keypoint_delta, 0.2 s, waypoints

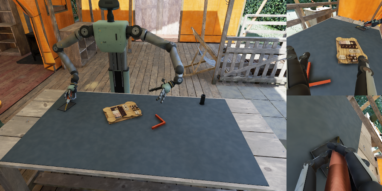R -704 932 1475, -7 56 -83, -66 -65 -39, 25, tips 0 -12 142, 23 -9 143, 0 30 148, -23 -2 145. L 87 767 1286, -85 42 -31, -34 0 94, 126, tips 0 76 145, 23 -102 130, 0 -74 147, -23 -102 129. Base. Camera 987, 0 52 86, 100 0 0

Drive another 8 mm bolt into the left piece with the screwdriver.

R500501500485494497512509504t500526484i500497498m500469490r500494497 L500500500500500499500500499t500500500i500499498 B500500500
